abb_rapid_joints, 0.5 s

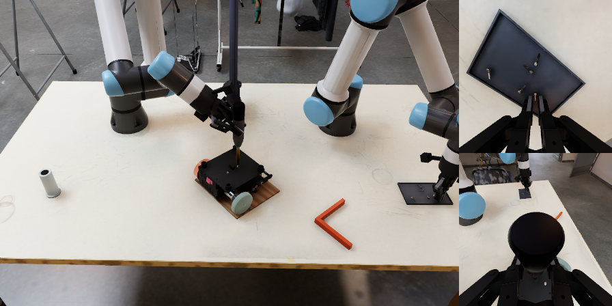R joints 19 -2 128 157 47 -49, 419 17 259, 14 76 -63, 98 -18 1, 33. L joints -49 14 128 144 90 -10, 459 672 29, 3 2 -100, -63 78 0, 8. Camera 1334 13 937, -76 -2 -65, -2 100 0
T_ROB_R: MoveAbsJ [18.7,-1.9,127.8,157.0,47.0,-49.0], vmax, fine, tool0;
T_ROB_R: g_MoveTo 32.9;
T_ROB_L: MoveAbsJ [-48.9,14.0,128.3,144.2,89.6,-9.9], vmax, fine, tool0;
T_ROB_L: g_MoveTo 8.0;

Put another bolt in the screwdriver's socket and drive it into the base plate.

T_ROB_R: MoveAbsJ [18.6,-1.9,127.9,157.1,47.0,-49.0], vmax, fine, tool0;
T_ROB_R: g_MoveTo 23.2;
T_ROB_L: MoveAbsJ [-48.9,14.1,128.3,144.4,89.6,-9.9], vmax, fine, tool0;
T_ROB_L: g_MoveTo 3.0;
